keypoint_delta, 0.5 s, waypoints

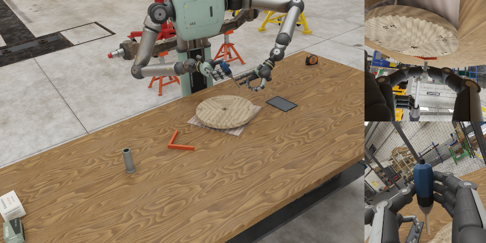R 128 754 1636, 72 -15 -68, -55 47 -69, 25, tips 0 -23 145, 23 20 147, 0 19 146, -23 19 146. L 263 916 1700, -68 62 -40, 54 4 -84, 7, tips 0 14 129, 23 -97 133, 0 -11 130, -23 -98 133. Base. Camera 1801, -6 53 84, 99 11 0

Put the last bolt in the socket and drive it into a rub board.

R488505411531533556555502564t500531485i500483494m500482494r500480492 L544499497553560541530539522t500502500i500495496m500498500r500495496 B500500500
